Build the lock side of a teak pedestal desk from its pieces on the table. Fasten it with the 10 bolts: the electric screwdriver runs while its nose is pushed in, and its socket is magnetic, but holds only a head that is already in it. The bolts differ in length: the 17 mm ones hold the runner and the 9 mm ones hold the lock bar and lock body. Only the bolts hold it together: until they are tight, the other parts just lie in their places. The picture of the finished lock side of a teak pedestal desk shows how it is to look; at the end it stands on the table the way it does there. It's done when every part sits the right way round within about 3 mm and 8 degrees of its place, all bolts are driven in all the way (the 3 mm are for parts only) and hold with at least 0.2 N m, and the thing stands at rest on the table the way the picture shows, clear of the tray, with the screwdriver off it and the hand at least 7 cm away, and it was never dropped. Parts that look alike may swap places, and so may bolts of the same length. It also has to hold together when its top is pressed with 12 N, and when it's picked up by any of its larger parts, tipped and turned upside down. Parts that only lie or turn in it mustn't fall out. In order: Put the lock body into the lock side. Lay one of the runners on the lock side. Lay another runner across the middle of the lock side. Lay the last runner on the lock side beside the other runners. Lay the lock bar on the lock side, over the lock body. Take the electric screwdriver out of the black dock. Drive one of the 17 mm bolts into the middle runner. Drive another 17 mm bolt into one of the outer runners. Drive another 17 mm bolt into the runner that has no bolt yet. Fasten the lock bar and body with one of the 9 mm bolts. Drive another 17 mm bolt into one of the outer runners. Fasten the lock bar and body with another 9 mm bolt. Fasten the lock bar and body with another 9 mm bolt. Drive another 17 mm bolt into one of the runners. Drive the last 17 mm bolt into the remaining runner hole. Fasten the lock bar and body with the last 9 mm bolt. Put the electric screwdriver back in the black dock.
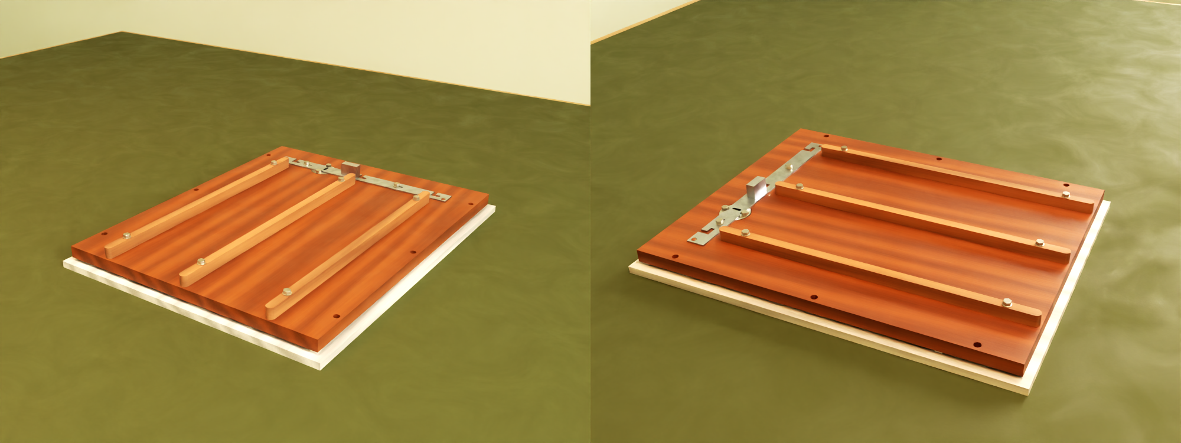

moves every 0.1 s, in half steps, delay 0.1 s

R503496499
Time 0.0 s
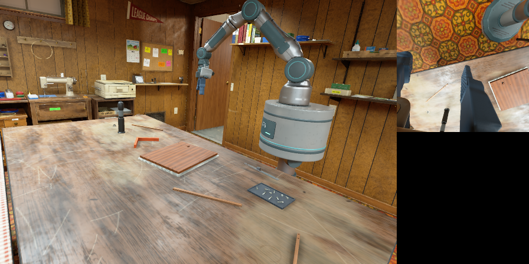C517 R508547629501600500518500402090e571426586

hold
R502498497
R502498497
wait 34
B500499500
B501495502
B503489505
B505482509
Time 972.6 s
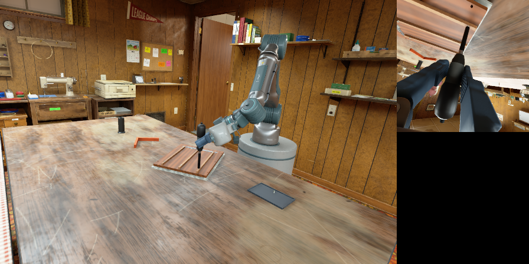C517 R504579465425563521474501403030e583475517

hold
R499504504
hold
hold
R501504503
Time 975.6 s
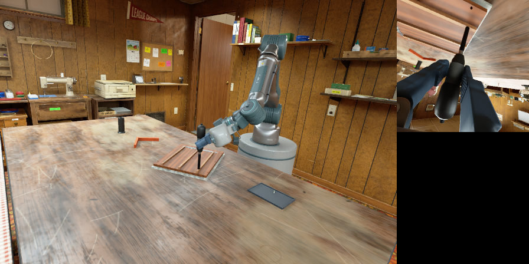C517 R504580465425563521474501403030e583476516

hold
hold
R499504504
hold
hold
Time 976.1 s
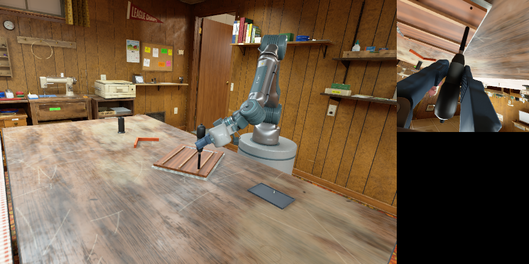C517 R504580465425563521474501403030e583476516

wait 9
R499502504
R499500504
R499498504
R499498504
R498498503
hold
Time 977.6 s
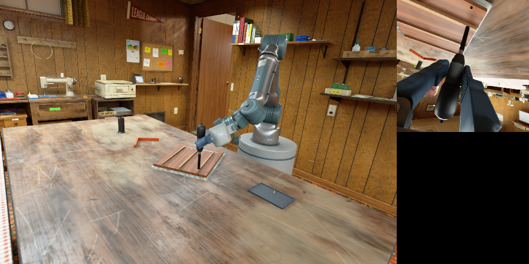C517 R504580465426564521474501403030e583476516

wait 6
R499498504
R499496504
R499494504
R499492504
R501488503
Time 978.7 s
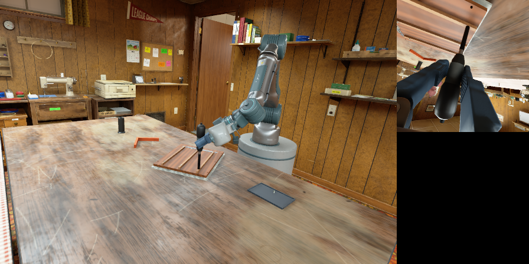C517 R504579465426564520474500403030e583475517

R501496503500500500500
hold
hold
R501498503502500501500
hold
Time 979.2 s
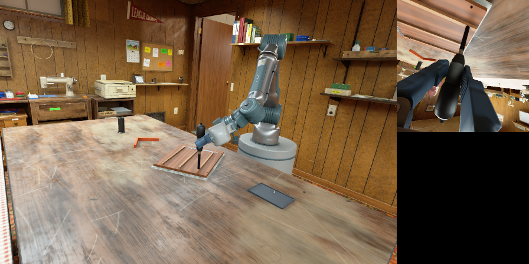C517 R504579465426564520474500403030e583475517

hold
hold
hold
hold
hold
hold
hold
hold
hold
hold
hold
R501496503
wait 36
R501494503
R501492503
R501490503
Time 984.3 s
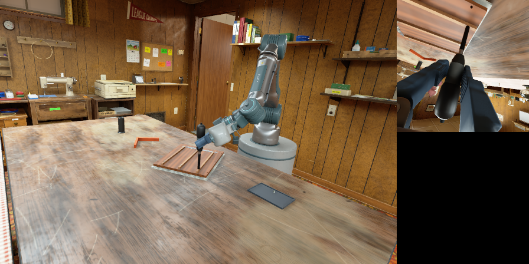C517 R504579465426564520474500403030e583475517

R501496503
hold
hold
hold
hold
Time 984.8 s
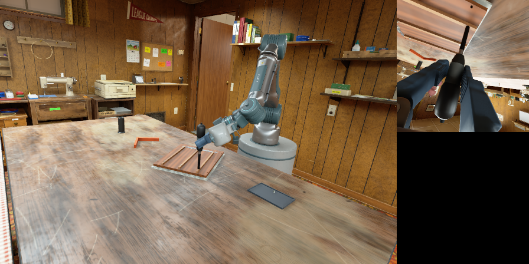C517 R504579465426564520474501403030e583475517

hold
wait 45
R501492503
R501488503
R499482504
R499484504
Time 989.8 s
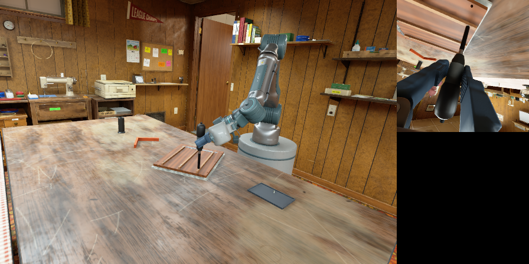C517 R504578465425563521474501403030e583475518

hold
hold
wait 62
R501494503
R501480506
R499462512497502501500
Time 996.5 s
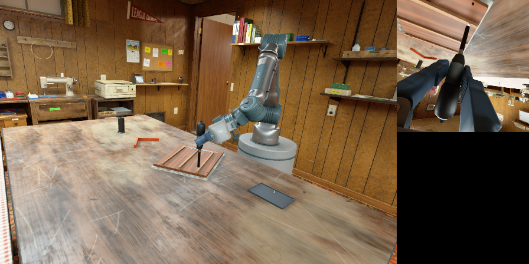C517 R503577466425563521474501403030e583474518

R493452532491510499500
R484454552488520497500
R473464576487530494500
R467474593487538494500
R465482602487544491500
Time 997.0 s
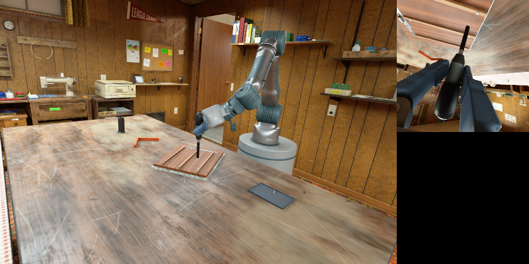C517 R499567480433568528455493411030e583469529

R469484604485546490500
R470490605486548488500
R472494606483550489500
R474502608483552489500
R475504609483552489500
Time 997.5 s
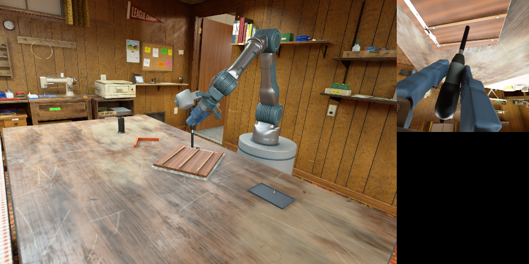C517 R492566504453578540424487436030e578467539

R480506605483552489500
R484506603483554489500
R488508605482554491500
R489508606482554491500
R493506604482550491500
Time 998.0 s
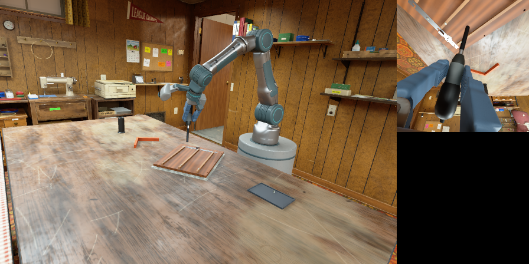C517 R487569534484590542402490485030e571467548

R496506596484548492500
R499508588486544493500
R500508579489538495500
R502506566491532496500
R503504553492528497500
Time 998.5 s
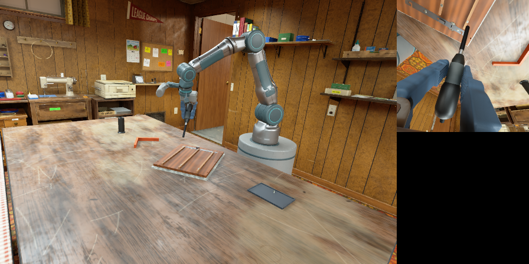C517 R486572554503595532402496521030e565468557

R503502543494522498500
R503502536495516497500
R502504526497510498500
R501506517498506499500
R502502508
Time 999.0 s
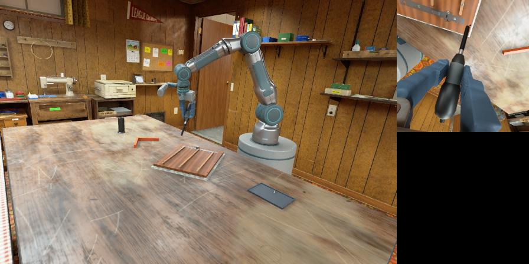C517 R486574564510596526407500536030e563468561

hold
hold
hold
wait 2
B499505500
B499514500
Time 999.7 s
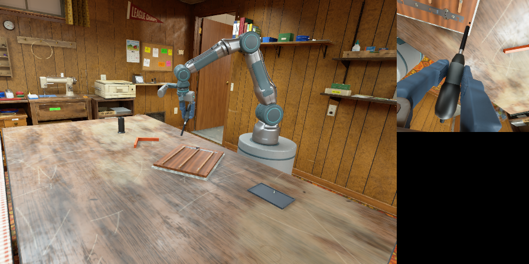C517 R486574564510596526407500537030e563468561

B498526500
B496538500
B495548499
B494556499
B494563499
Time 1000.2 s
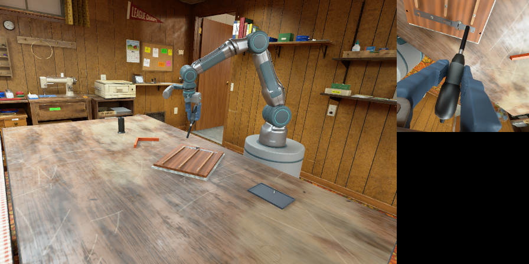C517 R499574552510596526407500537030e578468547

B493568500
B493570500
B493570500
B493569499
B493565499
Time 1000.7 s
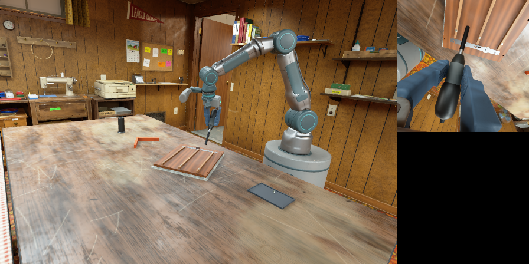C517 R524574529510596526407500537030e603468523

B494560499
B495552500
B496543500
B497532500
R501496503498502499500 B498520500
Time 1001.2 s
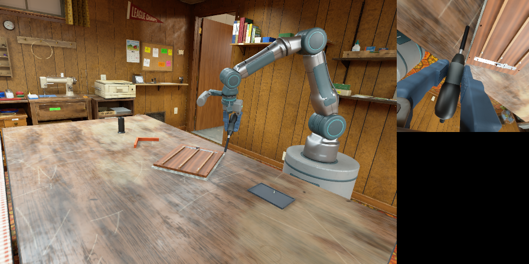C517 R544574510510596526407499537030e621468506

B499510500
R501498503 B499509500
B500518499
B500532499
B500545500
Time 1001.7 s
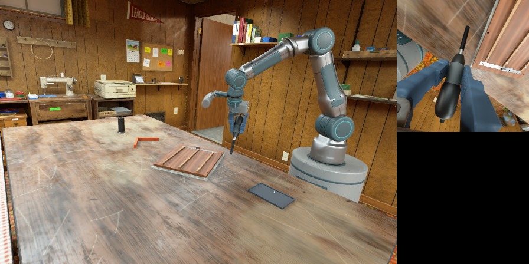C517 R549575505511596525407501538030e627468499

B500556500
B501563500
B501566499
B501565499
B500562500
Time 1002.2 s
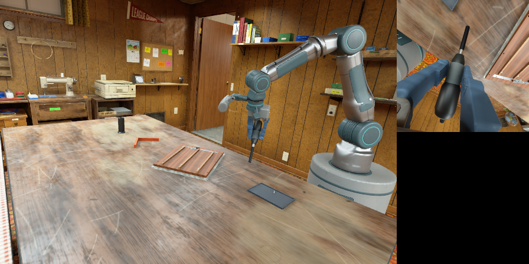C517 R569574481510596526407500538030e647468476

B500556500
B500546500
B500534500
B500520500
hold
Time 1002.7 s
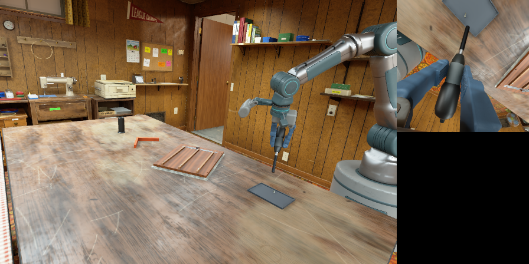C517 R585574463510596526407500538030e661468459

hold
hold
hold
hold
hold
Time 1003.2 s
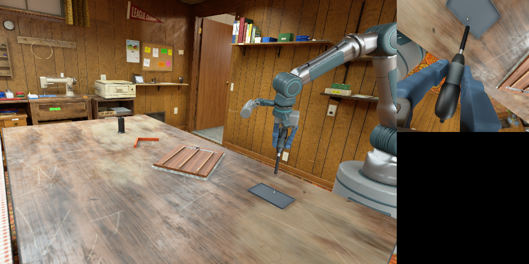C517 R584574463510596525408500538030e661468459

hold
hold
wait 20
R503498499
R504506498
R505518496
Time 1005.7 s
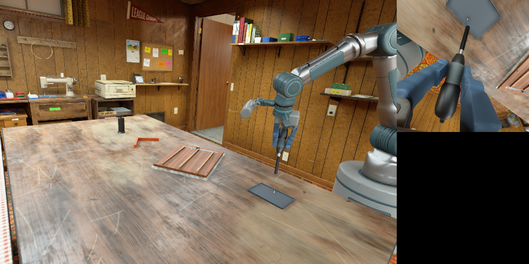C517 R584575463510596525408500538030e661469459

R508530496
R508536496
R508534496
R508532496
R507526497
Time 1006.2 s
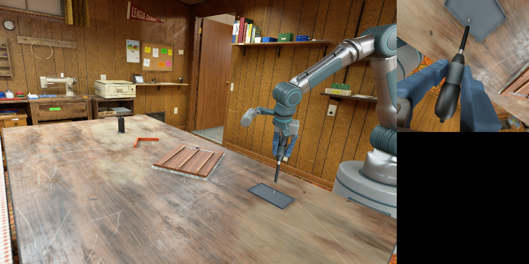C517 R586585462511596525408500538030e658470458

R506522499
R506514499
R503510499
hold
hold
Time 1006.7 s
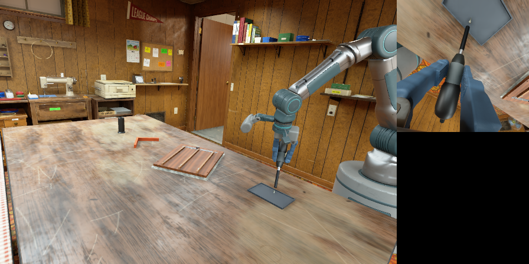C517 R586589462510596525408500538030e656472458

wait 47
R502496497
R500496493
R498496492
R498498492
R500500493
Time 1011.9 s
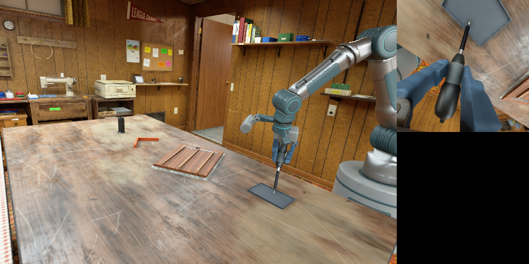C517 R585589461510596525408500538030e655472457

R500502493
hold
R501500498
hold
R503500499
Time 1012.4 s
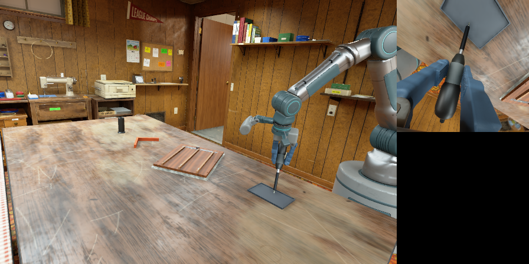C517 R585591460510596525407500538030e654473457

R502498497
R502498497
R502498497
R501500498
hold
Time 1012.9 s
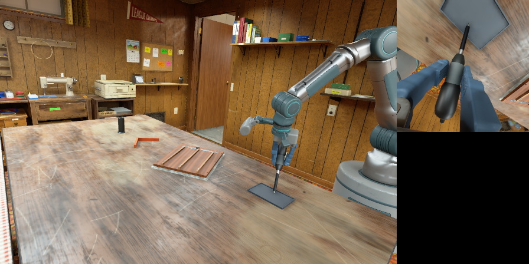C517 R585591459510596525407500538030e654473456

R503498499
R503496499
hold
hold
hold
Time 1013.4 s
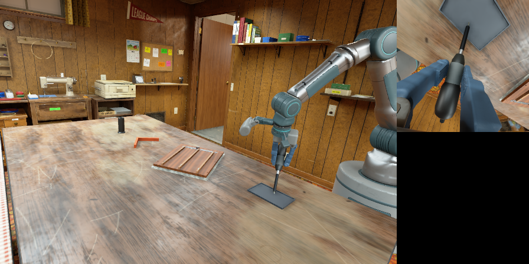C517 R585591459510596525407500538030e653473456

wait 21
R504498501500502500500
R507498500500506500500
R510498499500510500500
R514498497503514499500
R518496495503520499500
R521498494501526498500
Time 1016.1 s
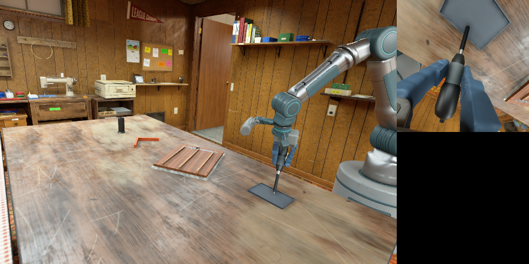C517 R586592458512596524411500546030e654473457

R522498493501528498500
R522498493501528498500
R521496490503528499500
R521496490501530498500
R521498487501530498500
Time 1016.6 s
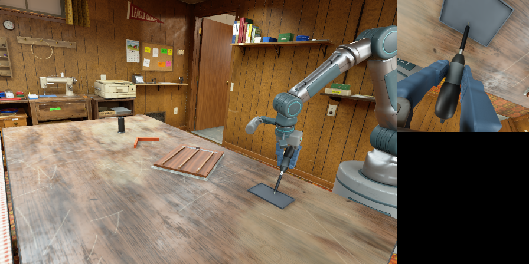C517 R591591456518596521425499566030e655472457

R521498487500528500500
R519496486501528498500
R519496486501528498500
R514498490501522498500
R511498495500512500500
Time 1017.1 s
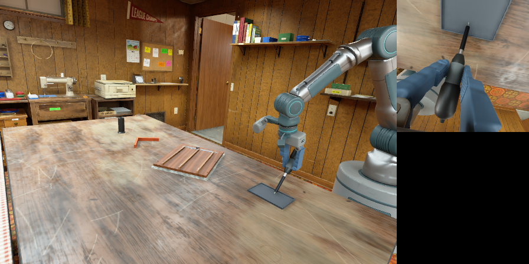C517 R595591453522596515446499584030e655472457

hold
hold
hold
hold
hold
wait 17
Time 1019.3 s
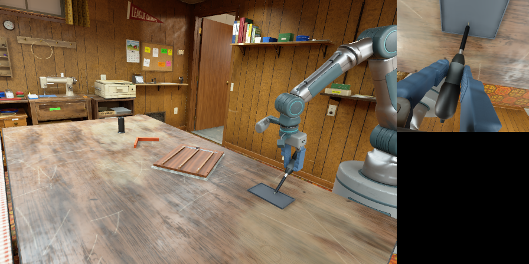C517 R596592453523596515447500585030e656472457

hold
R505496503497500501500
R507498507493500503500
R509502511488498507500
R509504511486498510500
R511504509485498512500
R511506509485500512500
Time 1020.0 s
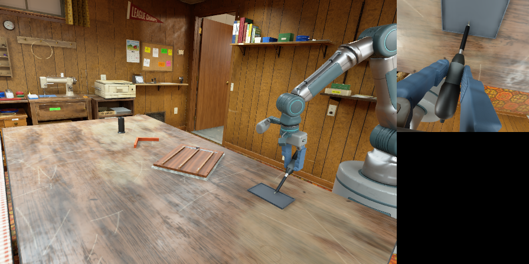C517 R597593455518598507446504584030e660469460

R511508509487500513500
R509508508488498514500
R510508507490498515500
R510506507490498515500
R510508507490498515500
